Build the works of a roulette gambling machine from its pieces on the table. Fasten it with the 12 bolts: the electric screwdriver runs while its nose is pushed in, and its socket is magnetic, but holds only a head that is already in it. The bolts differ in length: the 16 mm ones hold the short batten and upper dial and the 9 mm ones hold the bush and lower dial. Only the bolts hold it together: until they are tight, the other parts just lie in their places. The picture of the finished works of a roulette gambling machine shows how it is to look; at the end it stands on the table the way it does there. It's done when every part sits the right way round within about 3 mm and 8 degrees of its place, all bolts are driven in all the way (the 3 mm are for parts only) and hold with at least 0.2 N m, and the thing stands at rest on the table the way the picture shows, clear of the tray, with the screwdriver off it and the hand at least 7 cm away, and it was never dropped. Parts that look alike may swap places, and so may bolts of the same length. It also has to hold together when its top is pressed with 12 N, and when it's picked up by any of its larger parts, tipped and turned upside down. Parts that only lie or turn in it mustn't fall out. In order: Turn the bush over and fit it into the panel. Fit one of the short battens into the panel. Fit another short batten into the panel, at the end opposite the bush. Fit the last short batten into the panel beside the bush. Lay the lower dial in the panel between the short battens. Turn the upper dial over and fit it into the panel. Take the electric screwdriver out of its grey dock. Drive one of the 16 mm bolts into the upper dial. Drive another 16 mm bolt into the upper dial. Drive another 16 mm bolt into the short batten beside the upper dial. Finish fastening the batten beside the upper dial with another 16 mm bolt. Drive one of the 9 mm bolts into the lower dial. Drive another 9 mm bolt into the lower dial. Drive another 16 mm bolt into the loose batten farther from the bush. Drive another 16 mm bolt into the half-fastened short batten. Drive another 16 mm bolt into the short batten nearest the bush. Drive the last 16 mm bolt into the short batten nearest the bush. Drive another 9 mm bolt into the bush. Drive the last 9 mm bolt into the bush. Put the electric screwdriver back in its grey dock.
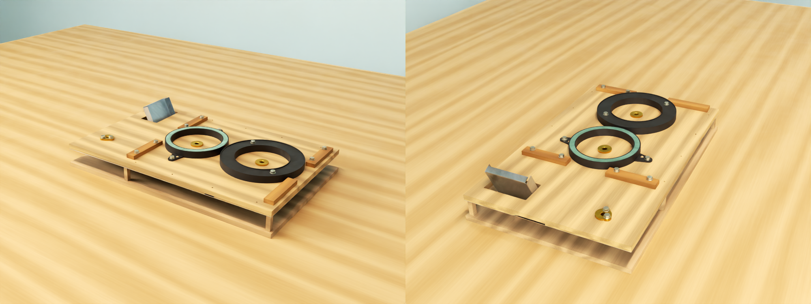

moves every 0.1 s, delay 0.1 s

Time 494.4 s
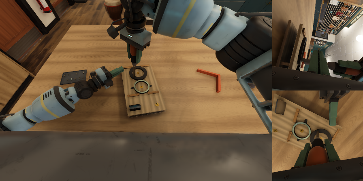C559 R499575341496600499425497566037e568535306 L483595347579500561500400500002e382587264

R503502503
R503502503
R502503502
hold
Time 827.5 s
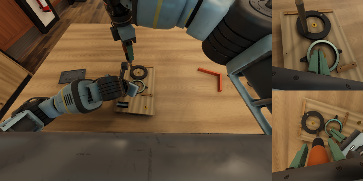C559 R494572339511599500525497403053e554527300 L500608323534575557586500449002e408589278

R501504501502521500500
R501500502501510500500
hold
hold
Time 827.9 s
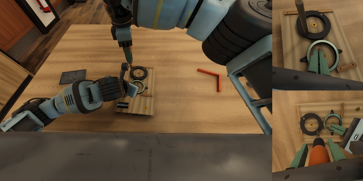C559 R494574339511599500505499400053e554529300 L500609323534575557586500449002e408591279

hold
hold
hold
hold
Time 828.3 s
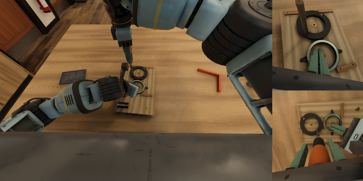C559 R495574339511599500505499400053e554529300 L500609323534575557586500449002e408591279

hold
hold
hold
hold
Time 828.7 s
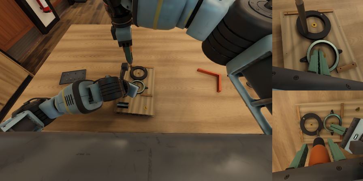C559 R495574339511599500505499400053e554529300 L500609323534575557586500449002e408591279

R499502500
R498503500500500501460
R499503500500500501460
R500502501500500501460
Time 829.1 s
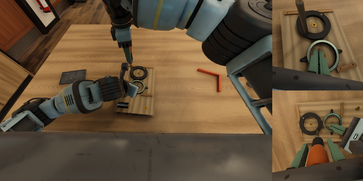C559 R494574339510599500505500400037e554529300 L500609323534575557586500449002e408591279

R500501501499500500490
R499501502499500500463
R498501501
hold
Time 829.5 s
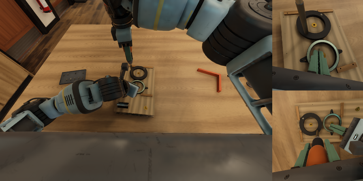C559 R494574339511599500505499400037e554529300 L500609323534575557586500449002e408591279

hold
R499501501
hold
hold
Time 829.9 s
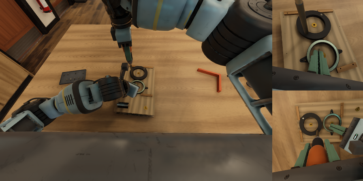C559 R494574339511599500505499400037e554529300 L500609323534575557586500449002e408591279

hold
hold
hold
hold
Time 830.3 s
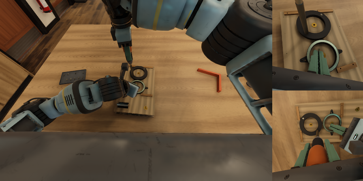C559 R494574339511599500505499400037e554529300 L500609323534575557586500449002e408591279

hold
R499501501500498502500
R499501501500490502500
R499501500499482501500
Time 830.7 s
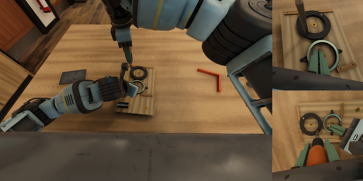C559 R494574339511599501512499401037e554529300 L500609323534575557586500449002e408591279

R499501500499478502500
R500502500499477502500
R500502500499477502500
R499502499500476502500
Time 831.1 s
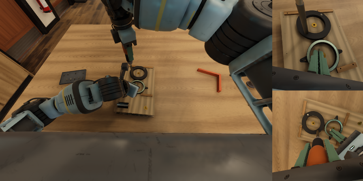C559 R495574338510599504545499410036e556529300 L500609323534575557586500449002e408591279

R500501499499475501500
R500502500499474501500
R500502500499473502500
R500502499499472501500
